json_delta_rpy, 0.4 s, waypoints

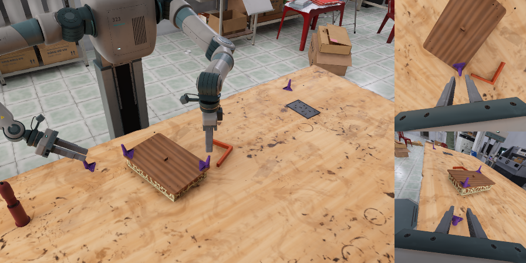R 423 -386 832, 43 75 -51, 90 -41 16, 38. L 744 0 926, 0 1 -100, -84 54 0, 30. Base. Camera 1458 -526 1684, -66 44 -62, 55 83 0

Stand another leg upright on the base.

{"right": {"position": {"x": -0.1, "y": -0.5, "z": 1.9}, "rotation": {"roll": -15.2, "pitch": -9.5, "yaw": 12.5}}, "left": {"position": {"x": 0.0, "y": -0.1, "z": 0.1}, "rotation": {"roll": 0.0, "pitch": -0.1, "yaw": 0.0}}}
